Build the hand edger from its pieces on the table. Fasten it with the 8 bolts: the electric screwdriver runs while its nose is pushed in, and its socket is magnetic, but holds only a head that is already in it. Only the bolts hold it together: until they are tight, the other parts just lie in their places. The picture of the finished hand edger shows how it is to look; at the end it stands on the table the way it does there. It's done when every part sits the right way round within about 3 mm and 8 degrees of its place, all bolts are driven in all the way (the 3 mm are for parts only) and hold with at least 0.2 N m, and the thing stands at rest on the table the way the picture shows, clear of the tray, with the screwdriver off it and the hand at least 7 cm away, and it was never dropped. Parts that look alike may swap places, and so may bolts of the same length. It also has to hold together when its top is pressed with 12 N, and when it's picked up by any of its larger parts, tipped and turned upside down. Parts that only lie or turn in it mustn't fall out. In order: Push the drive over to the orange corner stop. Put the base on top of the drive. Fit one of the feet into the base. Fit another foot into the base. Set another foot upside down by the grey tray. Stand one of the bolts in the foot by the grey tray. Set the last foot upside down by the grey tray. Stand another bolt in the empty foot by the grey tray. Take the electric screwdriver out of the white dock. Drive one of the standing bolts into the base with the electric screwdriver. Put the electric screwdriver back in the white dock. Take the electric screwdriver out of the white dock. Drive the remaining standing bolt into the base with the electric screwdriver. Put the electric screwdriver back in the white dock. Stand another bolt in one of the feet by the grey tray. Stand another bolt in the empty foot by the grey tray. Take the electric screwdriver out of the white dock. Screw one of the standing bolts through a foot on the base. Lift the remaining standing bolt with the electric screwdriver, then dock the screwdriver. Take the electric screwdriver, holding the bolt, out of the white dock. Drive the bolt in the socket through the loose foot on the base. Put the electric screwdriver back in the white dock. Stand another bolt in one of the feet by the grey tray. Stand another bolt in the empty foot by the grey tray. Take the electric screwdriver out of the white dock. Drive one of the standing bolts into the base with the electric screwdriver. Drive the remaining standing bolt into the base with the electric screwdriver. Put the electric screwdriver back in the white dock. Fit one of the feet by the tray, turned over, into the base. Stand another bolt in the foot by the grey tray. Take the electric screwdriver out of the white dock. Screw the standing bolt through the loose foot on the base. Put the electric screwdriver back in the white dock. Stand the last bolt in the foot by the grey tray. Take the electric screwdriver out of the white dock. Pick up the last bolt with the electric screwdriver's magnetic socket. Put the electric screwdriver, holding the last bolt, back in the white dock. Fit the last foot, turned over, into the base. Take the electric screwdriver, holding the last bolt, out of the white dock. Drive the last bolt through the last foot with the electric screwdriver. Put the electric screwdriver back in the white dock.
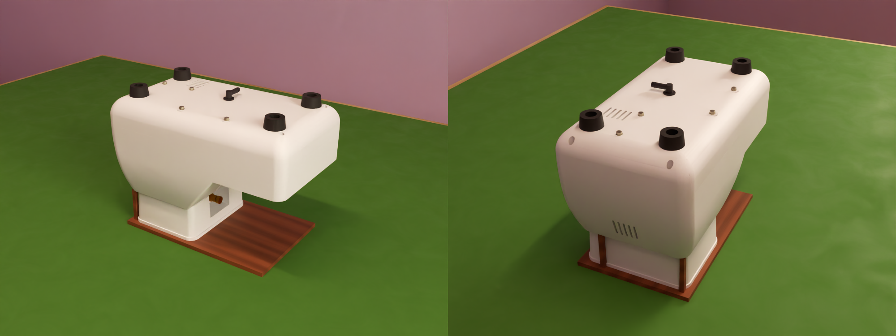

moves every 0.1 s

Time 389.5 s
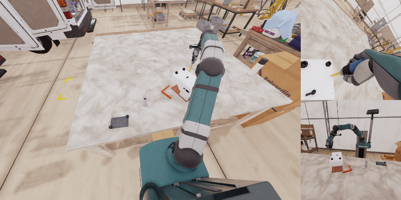C553 R593618443509599495519504598027t515528624i524572625m506570625e559564333

R499506499t505528490
hold
R499500499
R499502500
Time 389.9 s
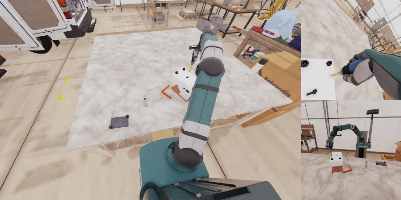C553 R593620443509599494519504598028t516528624i524572625m506570625e558564333

R500504500
R500505500
hold
R499505501
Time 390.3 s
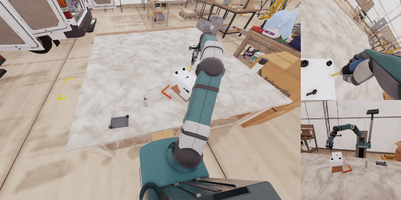C553 R593620443509599494519504598028t516528624i524572625m506569625e559564333

hold
R499505500
hold
R499505499
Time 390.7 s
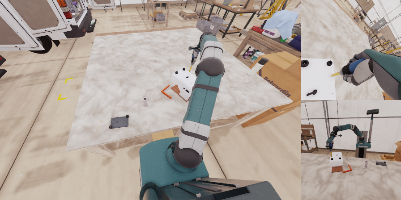C553 R593621443509599495518504598028t516528624i524572625m506569625e559564333

Rt503528489
R500505500
hold
R500506500
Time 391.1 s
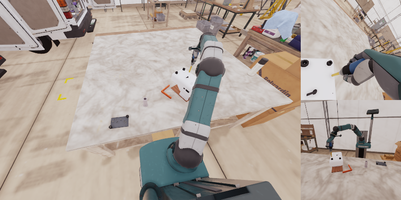C553 R593621443509599495519504598027t515528624i524572625m506570625e558564333

R500506500
R500505501
hold
R499506501
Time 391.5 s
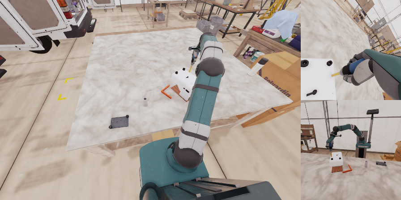C553 R593621443509599495519504598027t515528624i524572625m506570625e559564333

hold
R500505500
hold
R500505500
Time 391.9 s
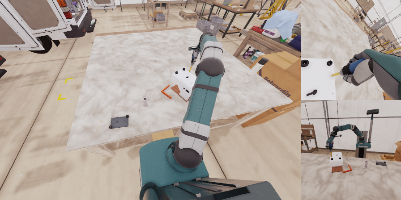C553 R593621443509599494519504598027t515528624i524572625m506570625e559564333

R500506500
hold
hold
hold
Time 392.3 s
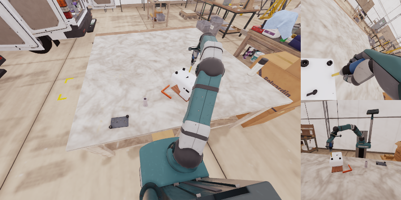C553 R593621443509599495519504598027t515528624i524572625m506570625e559564333

R500506500
hold
hold
hold
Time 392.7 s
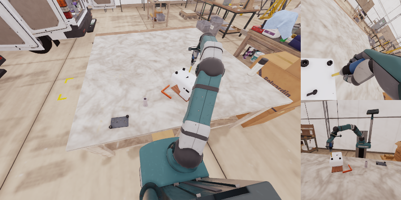C553 R593622443509599495519504598027t515528624i524572625m506570625e559564333

hold
hold
hold
hold
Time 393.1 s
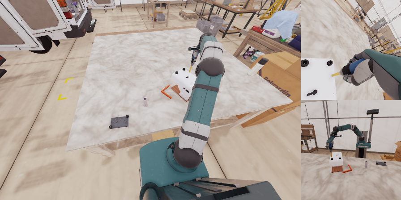C553 R593622443509599495519504598027t515528624i524572625m506570625e559564333

hold
hold
hold
R500505500
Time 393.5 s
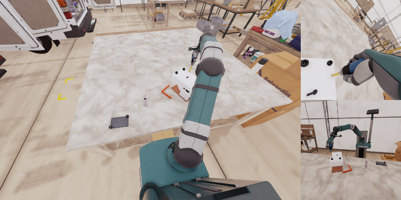C553 R593622443509599495519504598027t515528624i524572625m506570625e559564333

Rt505528490m499490497
R500506500
Rt505528489
R500505500
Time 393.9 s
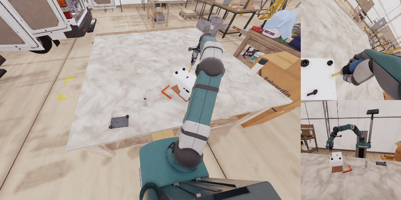C553 R593622443509599495519504598027t516528624i524572625m505569625e559564333

hold
R500505500t503528489
R500506500
hold
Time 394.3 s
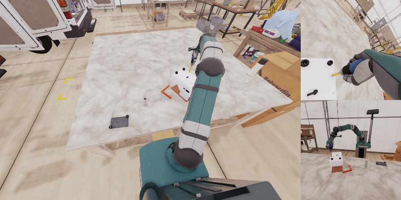C553 R593622443509599495519504598027t515528624i524572625m505569625e559564333

hold
hold
R500506500
hold
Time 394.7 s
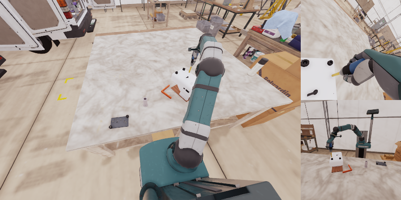C553 R593622443509599495519504598027t513528624i524572625m505570625e558564333

hold
Rt511528490
Rt517528490m500487496
hold
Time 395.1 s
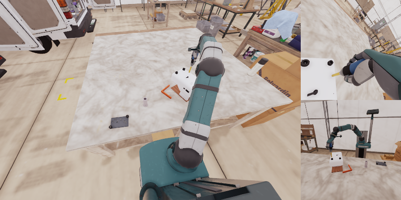C553 R592622443509599495518504598027t512528624i525571625m505570625e558564333

R501506500m501490497
Rt506529489i497484495m501492497
hold
hold
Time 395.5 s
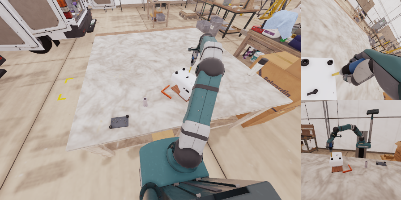C553 R593622443509599494518504598027t517528624i524572625m506568625e559564333

R499507501i498483496
Rt504529489
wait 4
Rt503529489
hold
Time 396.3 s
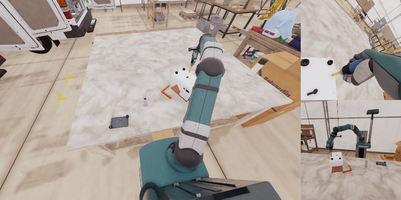C553 R593622443509599494518504598027t516528624i524572625m506568625e559564333

hold
hold
hold
hold
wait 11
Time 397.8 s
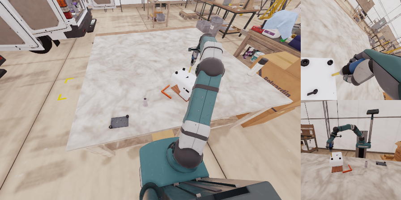C553 R593622443509599494519504598027t515528624i524572625m506569625e559564333

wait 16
R499504501
R499499501
R499493500
R500491500
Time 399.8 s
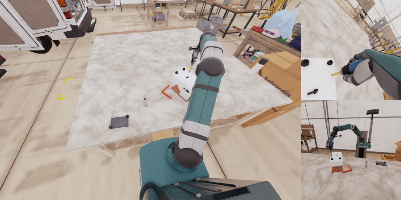C553 R593621442509599494518505598027t515528624i524572625m506569625e558564332

R500487500
R499484499t503528490
R498481499
R498474499
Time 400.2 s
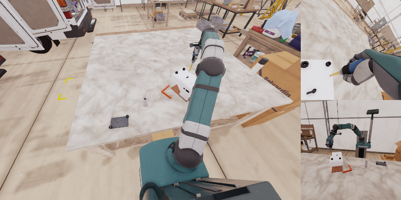C553 R593614442509599494519504598027t516529624i524572625m506569625e558563332

R490472497500499500500
R472484492500496500500
R457497489500494500500
R451504488500493500500
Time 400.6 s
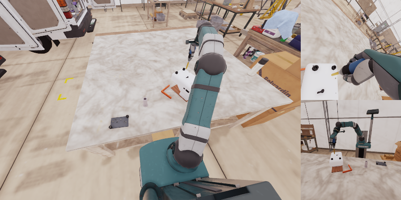C553 R580609439509599495512504599027t516529624i524572625m506569625e554557328

R451508488500493500500t502528489
R451509487499492500500
R451508487499492500500
R451507487500492500500
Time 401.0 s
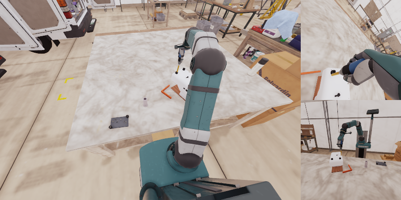C553 R559613433510599495500505600027t515529624i524572625m506569625e546549321

R451507488500492500500m501490497
R450508488499492500500i497482495
R449509487499492501500
R449508484500492501500
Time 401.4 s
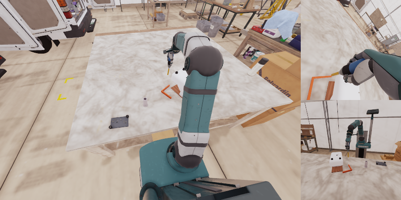C553 R538617428510599496488505599027t515529624i524572625m506570626e539545316

R449508480500491500500
R451509477500491500500
R452511474500492501500
R454511472499492501500
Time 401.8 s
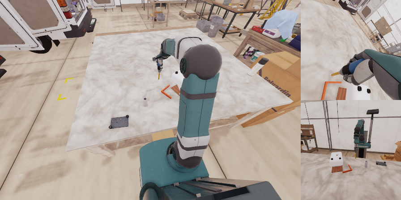C553 R518622418511599498475505597027t515529624i524572625m506570626e533541309

R455510472499491500500
R454511473500490500500
R453511474500490500500
R453509473499491501500
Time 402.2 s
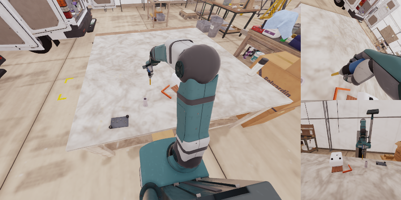C553 R499627407511599499461505592027t515529624i524572625m506569626e529539304

R454509471499491501500
R455511471500490500500m500490496
R456512470500490500500
R457513469500490500500
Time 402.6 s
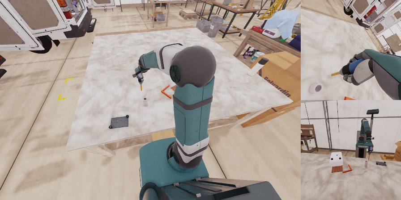C553 R480632394511599501448505585027t515529624i524572625m506569625e524538300

R458513467500490500500
R460512465499490500500t504527489
R461510464499490500500
R460510464500490501500
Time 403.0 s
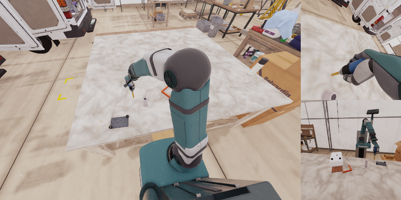C553 R464638380511599502435506576027t516529624i524572625m506569625e520537296

R460510465500489501500t503527490
R459511464500489500500
R459511464499489500500
R462512462499489500500
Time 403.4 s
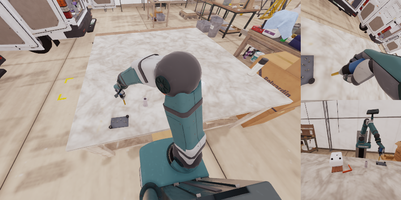C553 R449642367511599503425506566027t516529624i524572625m506569625e515538294

R465512460500489501500
R466511458500489501500i498482495
R466510457499489501500t502527490
R468512457499489500500
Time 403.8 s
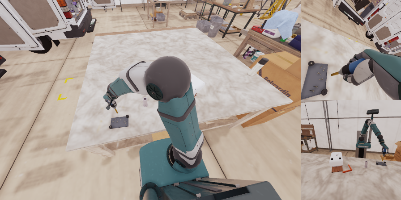C553 R433648348510599505414506551027t516529624i524572625m506569625e509539292

R470513457499489500500
R470513458500490501500
R473512462500491501500
R479509471499493500500
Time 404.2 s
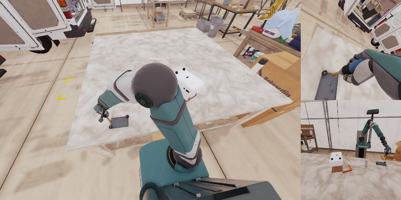C553 R422654332509599507408506538027t515529624i524572625m506569625e502541289

R485505482499496500500
R493502491
R498499496500499501500
hold
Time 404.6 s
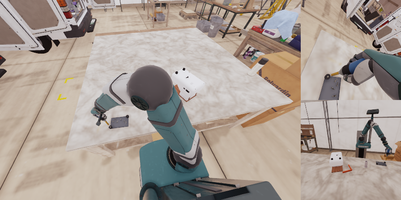C553 R419655329509599507406506535027t515529624i524572625m506569625e500542288

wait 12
Rt503527490
hold
hold
hold
R505496505500502500500
R511493513500504500500
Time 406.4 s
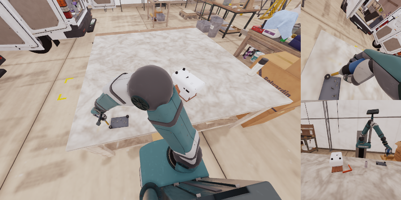C553 R420655330509599506407506536027t515529624i524572625m506569625e501541288

R519488523500506500500
R525484531500508500500
R529481535500510500500
R531481537500510500500
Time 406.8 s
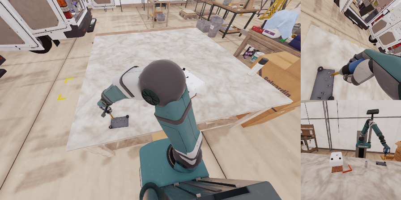C553 R429649342509599505412506547027t515529624i524572625m507569625e507539289

R532480537500510500500
R535481535500510499500
R537481534500510499500
R537482534501510500500t504527490
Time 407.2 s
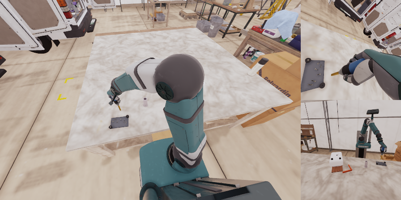C553 R443641356511599503420507559027t515529624i524572625m507569625e515536290

R539483533501510500500
R541483531500510499500
R543486529500511499500
R544490529500511500500
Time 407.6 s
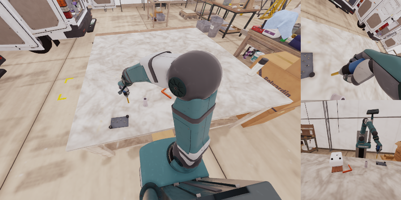C553 R460635368511599502430506571027t516529624i524572625m507569625e522534289

R545499528500511500500
R547507527501511499500
R546512524501510499500
R543514521500510500500t503527490
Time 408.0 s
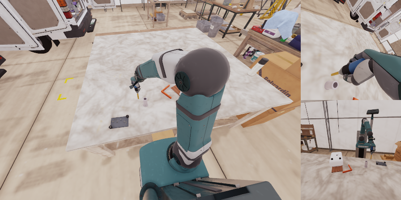C553 R476637378512599501441506581027t516529624i524572625m507569625e525534291

R535513516500508500500
R526510511500506500500
R515505506
R507501502
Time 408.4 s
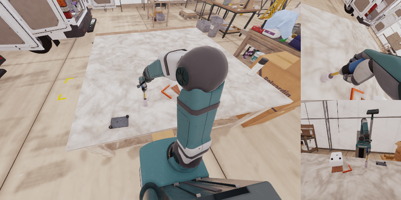C553 R489642384512599499451506587027t516529624i524572625m507569625e527535295

hold
R501499500500500500500
hold
hold
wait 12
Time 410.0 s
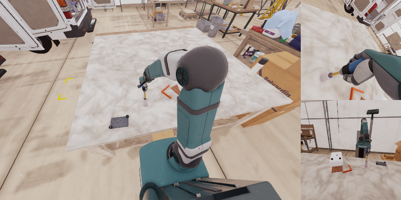C553 R490642384512599499451507587027t516529624i524572625m507569625e527535295

R500502500
R500508500t502527490
R500515500
R500521499
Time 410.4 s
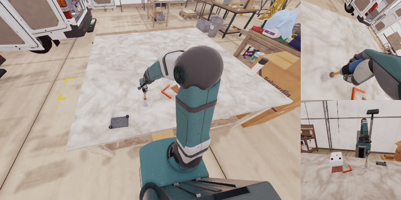C553 R490647384512599499451507587027t515529624i524572625m507569625e526536297

R500525498t503527490
R500527497
R500526498
R500521500
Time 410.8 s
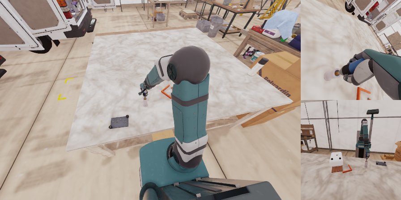C553 R490658383512599499451507587027t515529624i524572625m507569625e523539304

R499516500
R499511499
R500509498t504527490
R500508499
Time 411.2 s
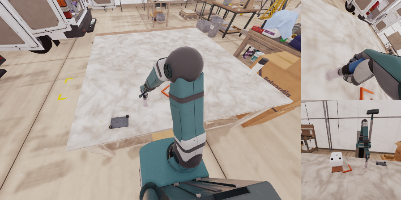C553 R490664383512599499451507587027t515529624i524572625m507569625e522542308

R500508500
R500508501
R501507501
hold
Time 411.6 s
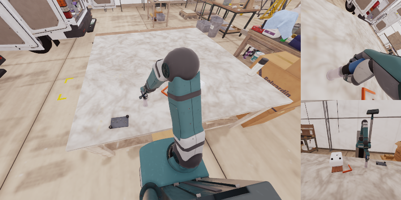C553 R490668383512599499451507587027t516529624i524572625m507569625e521543310

hold
Rm499491497
hold
R500500499t502523492i498485496m500493498
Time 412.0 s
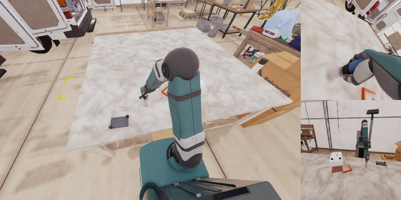C553 R490668383512599499451506587027t516529624i524572625m506569625e521543310

Rt501510498i499494499m500497499
Rt500499500i500501500m501501500
Rt500497500i500503500m500503500
Rt500496500i500504500m500505500
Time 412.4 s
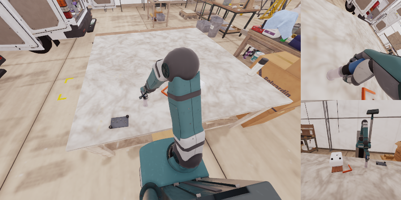C553 R490668383512599499451506587032t515526624i524575625m506571625e521543311

Rt500491500i500505500m500505500
Rt500493500
Ri500499500m500501500
Rt500495500i499499500m500503500
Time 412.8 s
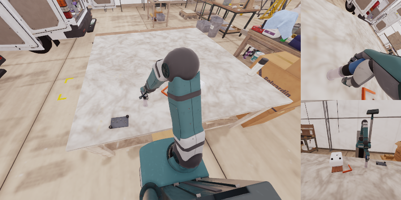C553 R490668383512599499451507587043t515519624i524578625m506575625e521543311

Rt500485500i499511500m500514500
hold
Ri500509500
hold
